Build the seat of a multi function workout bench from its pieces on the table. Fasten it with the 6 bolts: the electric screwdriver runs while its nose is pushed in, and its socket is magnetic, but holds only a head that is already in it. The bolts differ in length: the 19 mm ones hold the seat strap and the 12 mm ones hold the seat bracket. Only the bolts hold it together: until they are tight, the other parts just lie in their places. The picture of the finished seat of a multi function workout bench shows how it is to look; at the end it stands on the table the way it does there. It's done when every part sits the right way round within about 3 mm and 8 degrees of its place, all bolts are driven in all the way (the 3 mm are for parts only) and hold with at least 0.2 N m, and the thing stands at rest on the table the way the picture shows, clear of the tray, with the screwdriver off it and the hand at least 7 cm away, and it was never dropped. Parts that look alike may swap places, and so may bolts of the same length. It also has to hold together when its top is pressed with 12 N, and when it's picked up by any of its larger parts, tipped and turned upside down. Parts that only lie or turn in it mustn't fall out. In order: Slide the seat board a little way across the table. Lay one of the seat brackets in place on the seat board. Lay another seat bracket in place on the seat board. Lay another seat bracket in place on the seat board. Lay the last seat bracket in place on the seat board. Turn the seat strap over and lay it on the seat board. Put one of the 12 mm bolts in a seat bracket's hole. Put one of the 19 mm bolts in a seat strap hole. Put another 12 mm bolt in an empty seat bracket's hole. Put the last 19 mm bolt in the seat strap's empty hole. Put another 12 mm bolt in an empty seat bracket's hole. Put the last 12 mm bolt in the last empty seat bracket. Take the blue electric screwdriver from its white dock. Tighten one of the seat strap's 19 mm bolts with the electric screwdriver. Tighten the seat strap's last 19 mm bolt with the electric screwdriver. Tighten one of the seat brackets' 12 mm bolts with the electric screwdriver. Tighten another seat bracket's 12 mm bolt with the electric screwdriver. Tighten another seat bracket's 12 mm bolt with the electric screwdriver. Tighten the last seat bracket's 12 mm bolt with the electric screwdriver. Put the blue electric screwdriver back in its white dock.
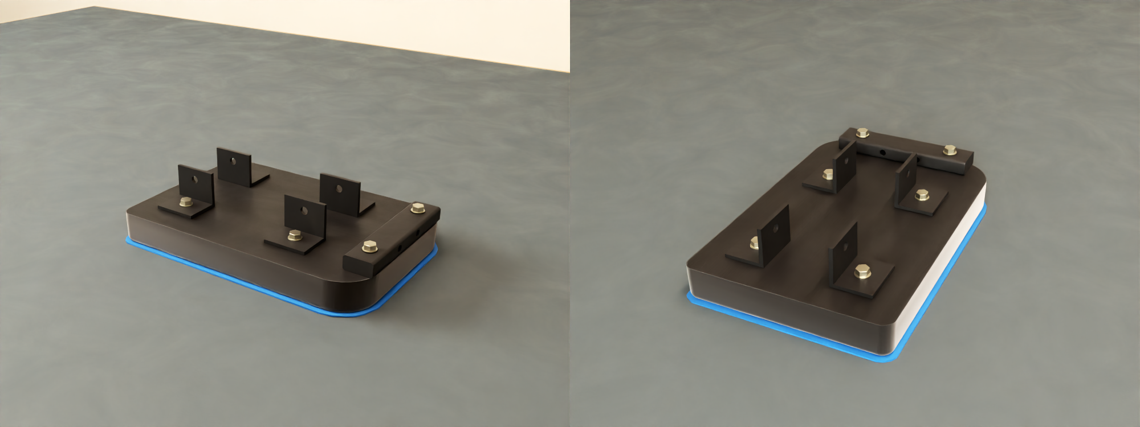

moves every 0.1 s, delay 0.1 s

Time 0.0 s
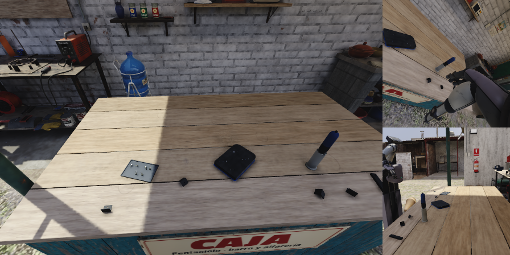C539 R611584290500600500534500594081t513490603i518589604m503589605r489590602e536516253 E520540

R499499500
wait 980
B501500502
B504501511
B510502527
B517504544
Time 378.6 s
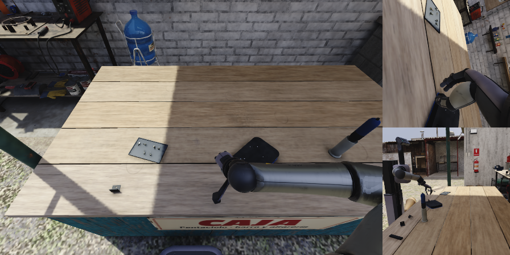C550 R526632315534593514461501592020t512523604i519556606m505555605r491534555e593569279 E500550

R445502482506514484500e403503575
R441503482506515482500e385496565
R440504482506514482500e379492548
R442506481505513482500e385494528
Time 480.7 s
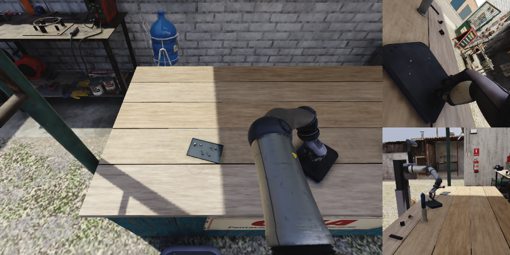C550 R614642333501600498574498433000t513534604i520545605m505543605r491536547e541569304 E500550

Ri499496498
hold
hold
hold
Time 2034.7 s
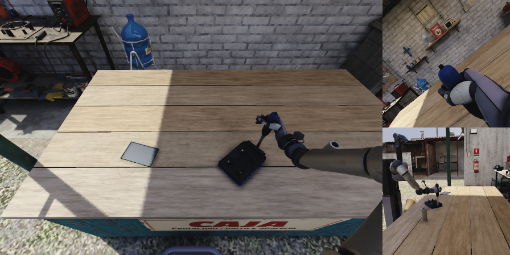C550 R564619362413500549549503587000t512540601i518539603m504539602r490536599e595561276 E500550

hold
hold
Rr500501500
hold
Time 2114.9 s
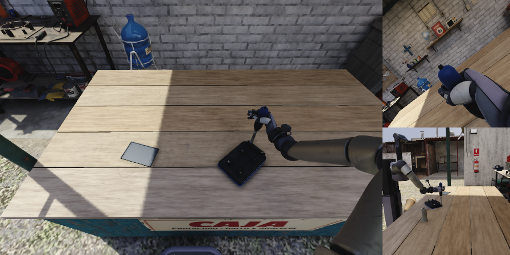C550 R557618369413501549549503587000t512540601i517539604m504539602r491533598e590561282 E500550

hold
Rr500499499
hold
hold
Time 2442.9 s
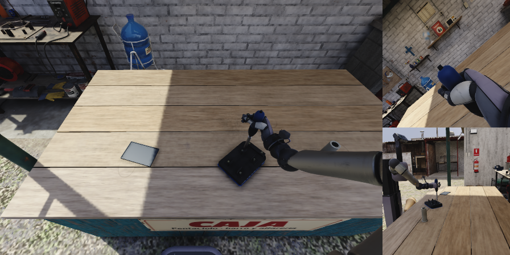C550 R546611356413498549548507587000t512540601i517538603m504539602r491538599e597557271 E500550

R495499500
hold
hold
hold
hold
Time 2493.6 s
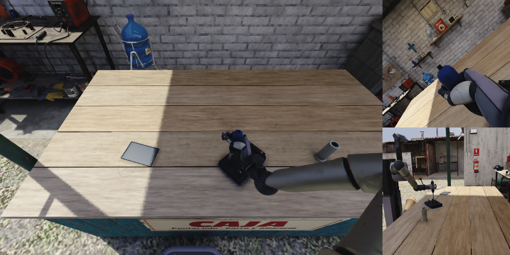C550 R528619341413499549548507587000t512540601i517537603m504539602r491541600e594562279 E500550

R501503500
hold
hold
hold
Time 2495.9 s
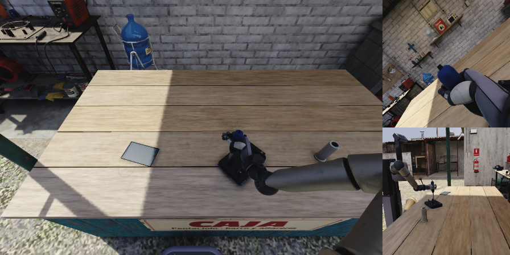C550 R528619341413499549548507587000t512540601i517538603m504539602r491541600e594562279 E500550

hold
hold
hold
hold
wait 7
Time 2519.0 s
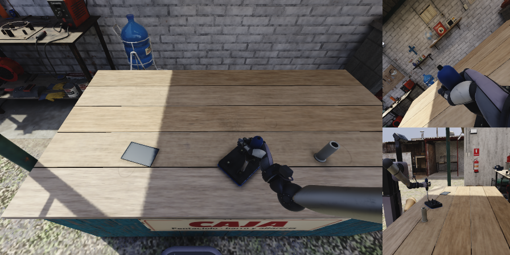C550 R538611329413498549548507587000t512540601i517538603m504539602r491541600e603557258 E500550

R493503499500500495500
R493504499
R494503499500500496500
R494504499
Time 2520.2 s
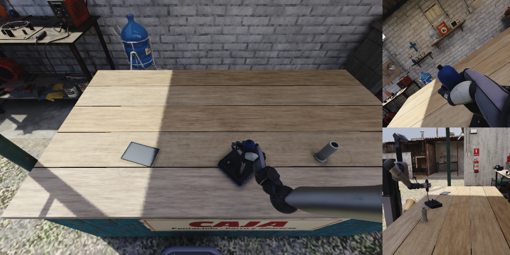C550 R534616328413507549549501587000t512540601i517538603m504539602r491541600e603561262 E500550

R497504499
R498504499
R499504500500500499500
R499504499
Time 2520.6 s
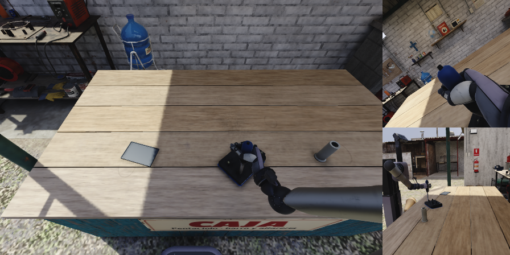C550 R533617328413507549549500587000t512540601i517538603m504539602r491541600e603562262 E500550

R499503500
R499503500
R499503501r500499500
R499503500
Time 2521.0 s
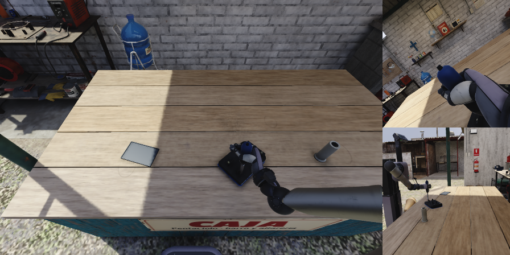C550 R533618328413508549549499587000t512540601i517538603m504539602r491541600e603562263 E500550

R500503500
R500503500r500499499
hold
hold
R499503500
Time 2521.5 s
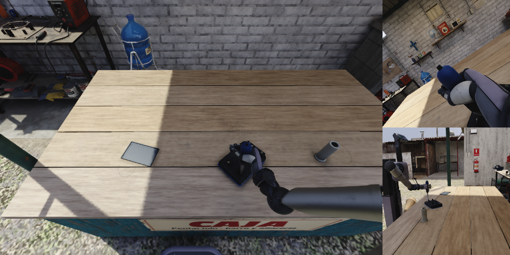C550 R533619328413508549549499587000t512540601i517537603m504539602r491540599e603563264 E500550

hold
R500503500499500501500
R502502500499500502500
R504502501499500503500
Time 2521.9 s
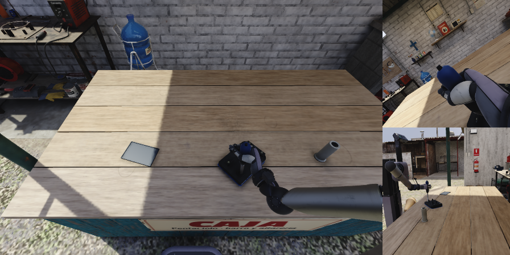C550 R533619328413509549549499587000t512540601i517537603m504539602r491540599e602563264 E500550

R506501501499500504500r500499500
R506501501499500504500
R506501500499500504500
R506502500499500504500r500498499
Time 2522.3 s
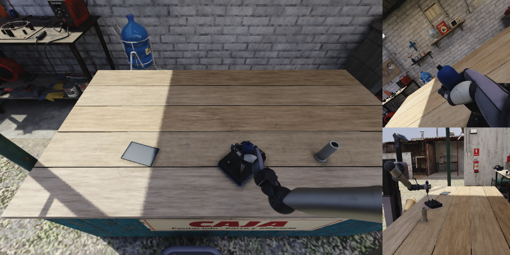C550 R535619329413506549549502587000t512540601i517537603m504539602r490540599e603563263 E500550

R506502501499501505500
R505502501
R505502501499500505500
R505503501499500504500
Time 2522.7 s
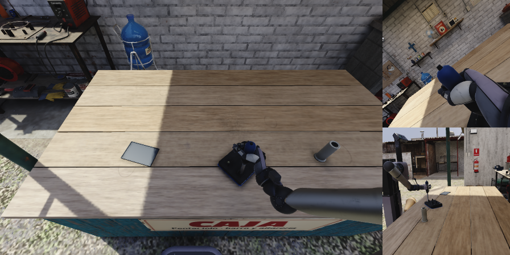C550 R536618329413503549549504587000t512540601i517537603m504539602r490538599e604563262 E500550

R506503501499500505500
R506503501499500504500
R506503501499500504500
Rr500499499
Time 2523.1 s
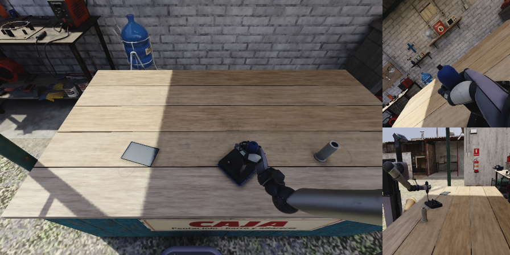C550 R538619329413500549549507587000t512540601i517538603m504539602r490538598e604564260 E500550

hold
R501503500
hold
hold
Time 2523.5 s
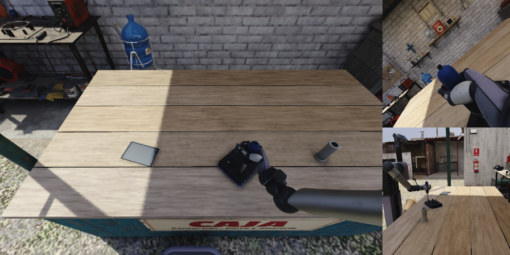C550 R539619330413499549549508587000t512540601i517538603m504539602r490538598e604564260 E500550

R500503499
R500504499
hold
R500504500
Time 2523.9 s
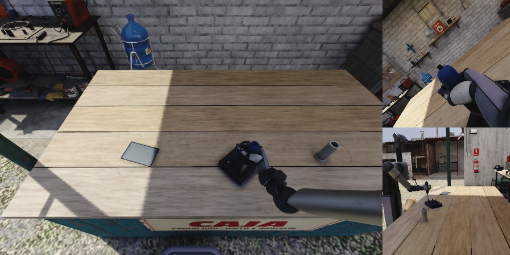C550 R539619329413499549549508587000t512540601i517538603m504539602r490538598e604564260 E500550

hold
R501504500
hold
hold
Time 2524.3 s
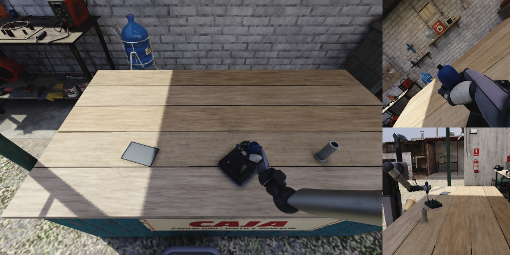C550 R539619329413500549549508587000t512540601i517538603m504539602r490538598e604564260 E500550

R500504500r500499500
R500504500500500502500
R500503500
Rr501498499
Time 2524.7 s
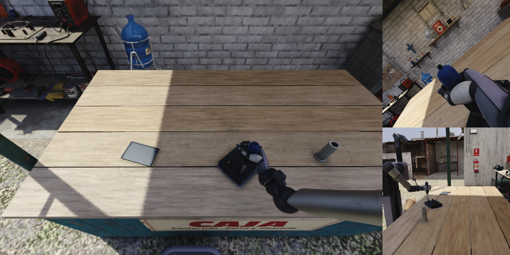C550 R539619330413499549549508587000t512540601i517538603m504539602r490537598e604565261 E500550

hold
hold
Rr500500499
hold
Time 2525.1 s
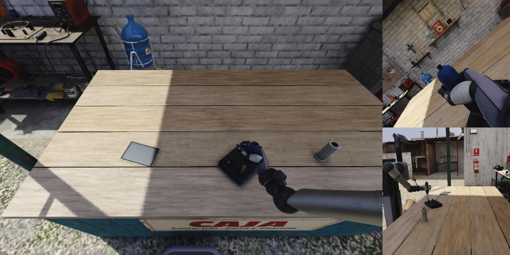C550 R539619330413499549548508587000t512540601i517538603m504539602r491536597e604565261 E500550

hold
Ri498477485r500501500
hold
Ri498478485
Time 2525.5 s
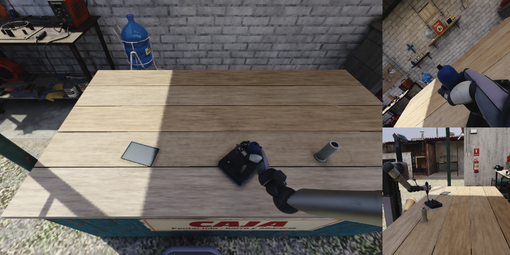C550 R539620329412499548548508587000t512540601i517538603m504539602r491537597e604565261 E500550

hold
Ri498478485r500501500
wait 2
Rt511521488r499505504
hold
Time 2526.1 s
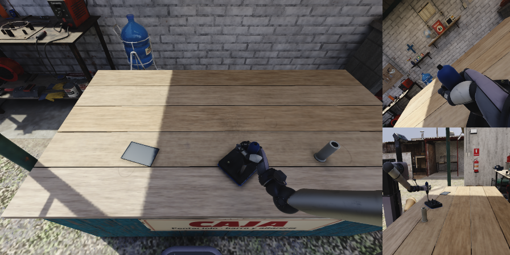C550 R539620329413499549548508587000t512540601i517538603m504539602r491539598e604565261 E500550

hold
Ri498478485r500499500
hold
hold
hold
hold
hold
hold
hold
hold
hold
hold
hold
hold
hold
hold
hold
hold
hold
hold
Rt512522488
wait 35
R500498500
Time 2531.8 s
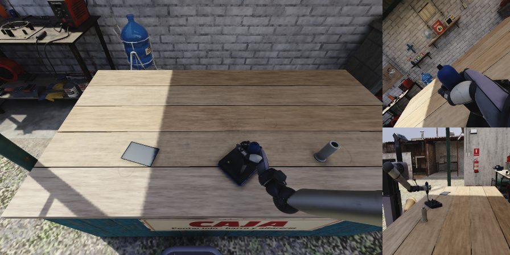C550 R539620329413499549549508587000t512540601i517538603m504539602r490541600e604565261 E500550

R499492500
R500484500t512522487
R501478501
R506475506
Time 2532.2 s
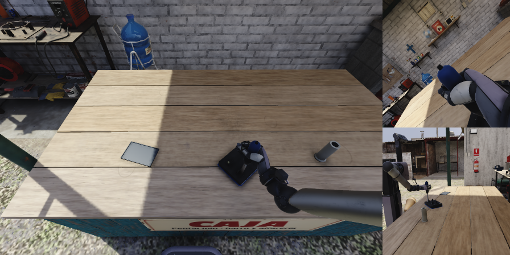C550 R539616329413498549548509587000t512540601i517538603m504539602r490541600e604562258 E500550

R513479512
R522487521
R528495527
R528500526
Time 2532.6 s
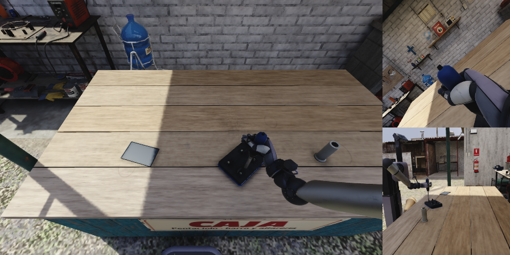C550 R544611334413498549548509587000t512540601i517538603m504539602r490541600e603556258 E500550

R525501522
R520500516
R515500513
R510499510
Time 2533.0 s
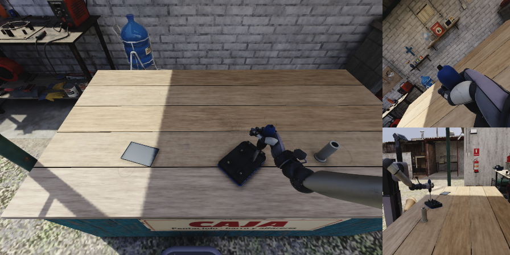C550 R552611341413498549548509587000t512540601i517538603m504539602r490541600e603556258 E500550

R507498507e501502499
R505498505
R503498503
hold
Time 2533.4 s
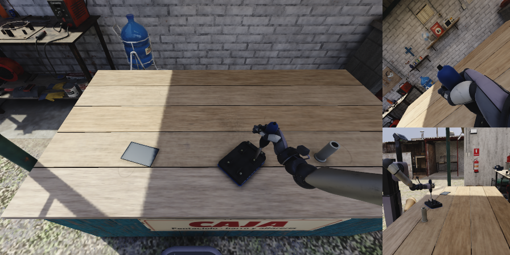C550 R555611344413498549548508587000t512540601i517538603m504539602r490541600e603557258 E500550

R500499500
hold
hold
hold
hold
hold
hold
hold
R499499500
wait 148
R500499502498500499500
R501500504497500500500
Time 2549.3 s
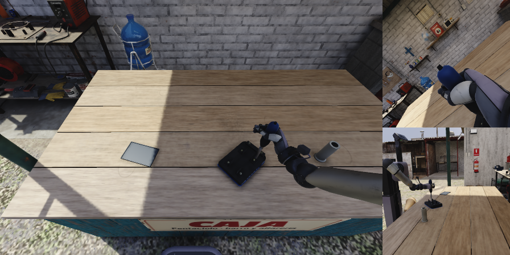C550 R555611344413498549549509587000t512540601i517538603m504539602r490541600e603557258 E500550

R502501506496500500500
R502502505496500500500
R501503504
R499504504497500499500
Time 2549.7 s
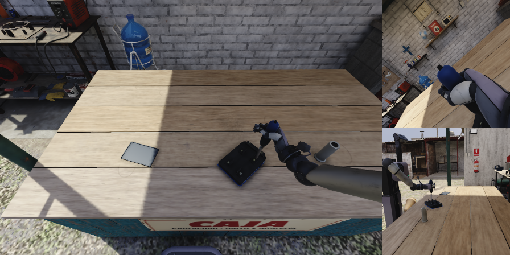C550 R556612346413499549548512587000t512540601i517538603m504539602r490541600e603557259 E500550

R498504504
R498504504497500499500
R498504504497500499500
R498505505496500499500
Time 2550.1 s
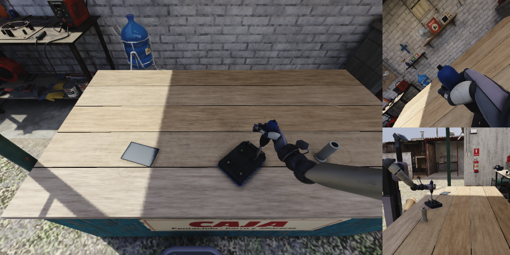C550 R556614347413501549548514586000t512540601i517538603m504539602r490541600e602557261 E500550

R498504505
R499504503
R499504501
R500503500
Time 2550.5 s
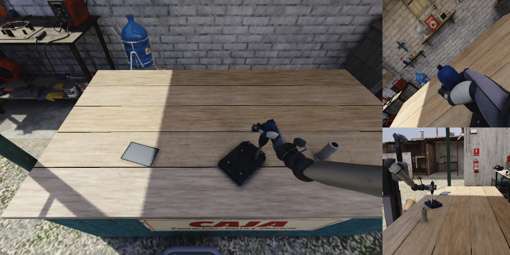C550 R556616349413503549548517586000t512540601i517538603m504539602r490541600e601557263 E500550

R500503499r500499500
R500503499
R499503499
R499502500r500499500
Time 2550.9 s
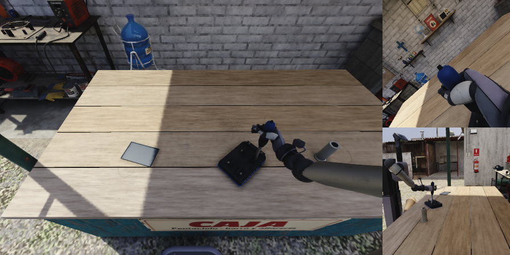C550 R556617349413503549548517586000t512540601i517538603m504539602r490541600e601558263 E500550

R499502500
R499502500499500500500
R499503500r500499500
hold
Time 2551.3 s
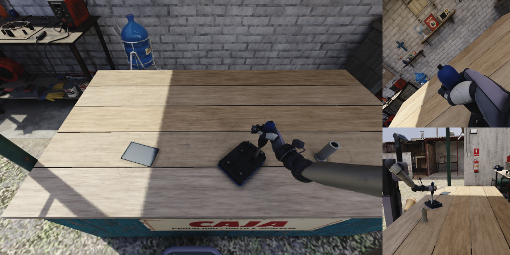C550 R556618349413503549548517586000t512540601i517538603m504539602r490540600e601558264 E500550

R500504499r500498499
hold
hold
R499503499
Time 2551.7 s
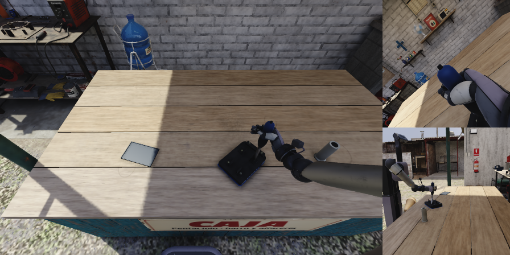C550 R556618349413503549548517586000t512540601i517538603m504539602r490539599e601558264 E500550

hold
R499502498501500500500
R499502497r500499499
R499501495502500500500r500498499
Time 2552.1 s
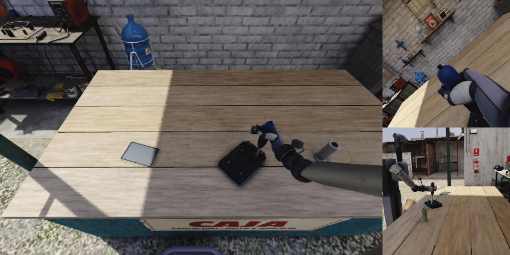C550 R556619349413503549548517586000t512540601i517538603m504539602r490538599e601558264 E500550

R499501495502501501500
R499502494503501501500
R499502494503500501500t511522488i498477485
R500502495503500500500r501499500
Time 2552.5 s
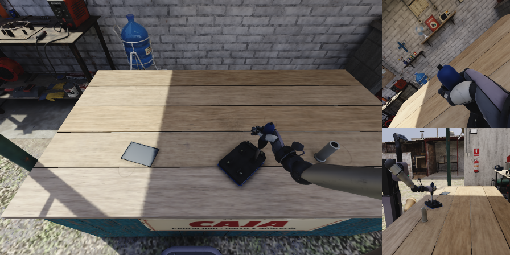C550 R556618347413502549549514586000t512540601i517538603m504539602r490537599e602559264 E500550

R500502495502500500500i498478485
R500502495502500500500
R500502495502500501500r500499499
R500503495503500501500
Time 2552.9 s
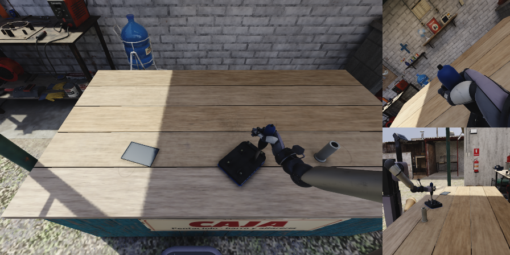C550 R556618346413501549549512586000t512540601i517538603m504539602r491537599e602560263 E500550

R500503495
R500503495502500501500
R500503495502500501500
hold
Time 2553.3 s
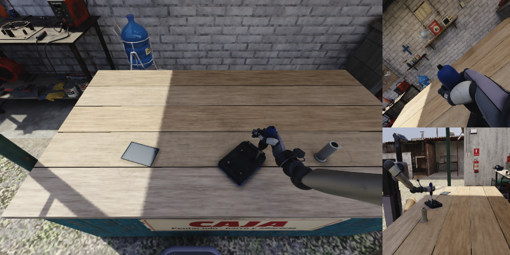C550 R556619345413499549549509587000t512540601i517538603m504539602r491537598e603561262 E500550

hold
R500503499r500499499
R500504500
hold
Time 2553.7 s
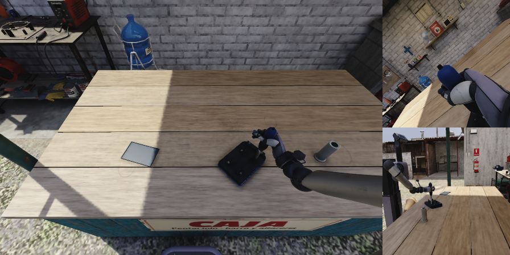C550 R556619344413498549549508587000t512540601i517538603m504539602r490537598e603562262 E500550

hold
hold
hold
hold
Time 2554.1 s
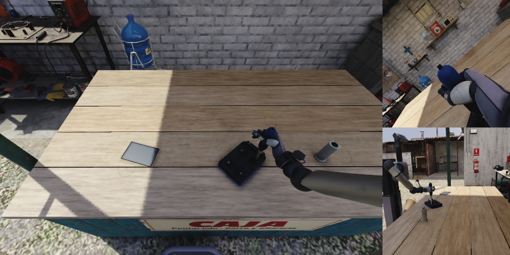C550 R556619344413498549549508587000t512540601i517538603m504539602r490537598e603562262 E500550

R499503499
hold
R500504499
hold
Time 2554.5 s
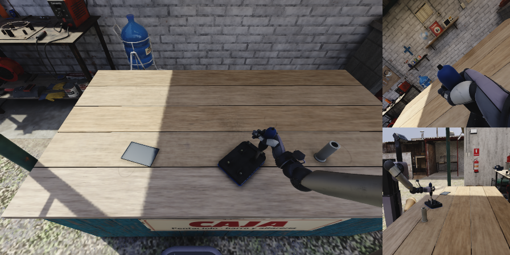C550 R556619344413498549549508587000t512540601i517538603m504539602r490537598e603562262 E500550

hold
R500503500i498478486
hold
hold
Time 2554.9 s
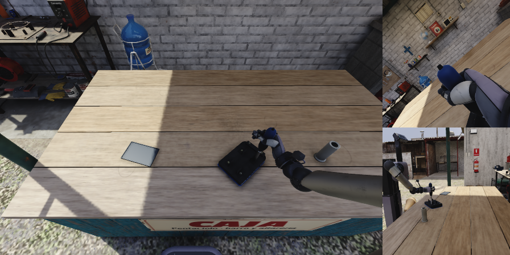C550 R556619344413498549549508587000t512540601i517538603m504539602r490537598e603562263 E500550

hold
hold
hold
Rr500499499
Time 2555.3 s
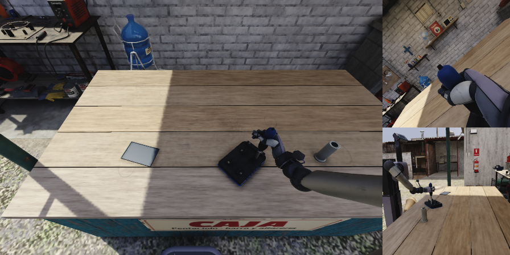C550 R556619345413498549549508587000t512540601i517538603m504539602r490537598e603562263 E500550

hold
hold
hold
hold
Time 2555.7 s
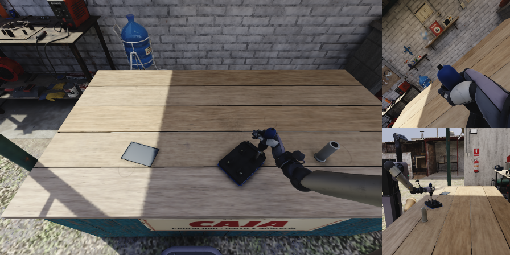C550 R556619344413498549549508587000t512540601i517538603m504539602r490536597e603562263 E500550

hold
hold
hold
hold
hold
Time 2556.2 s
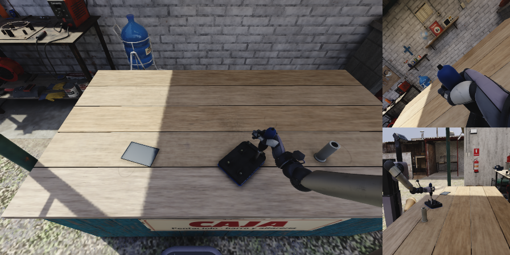C550 R556619344413498549549508587000t512541601i517538603m504539602r490536597e603562263 E500550

hold
hold
Rt512522487
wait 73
R500501499
R500497499
R500491499
R499480499
R500469500e502484484
